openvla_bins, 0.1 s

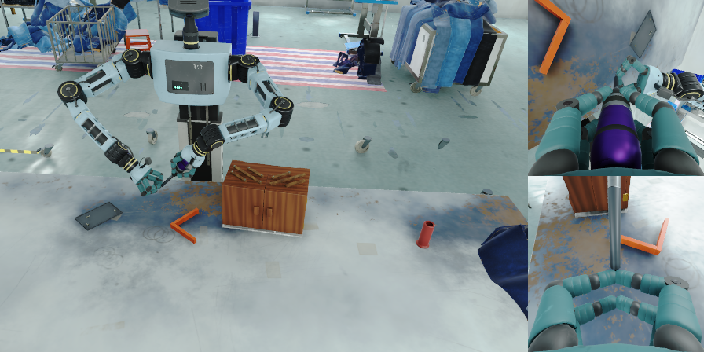R -408 59 1663, 71 67 20, -27 53 -81, 0, tips 19 -5 108, 19 4 108, -19 6 109, -19 -5 109. L -320 -24 1584, -65 51 56, -74 -58 -33, 8, tips 18 12 130, 19 -12 130, -19 -6 129, -19 4 128. Base. Camera 1832, 5 -83 -56

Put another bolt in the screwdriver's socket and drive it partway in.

128 128 128 128 128 128 0 128 129 127 128 127 127 128 127 127 128 129 127 128 128 128 130 128 128 0 128 128 128 128 128 128 128 128 128 128 128 128 128 128 128
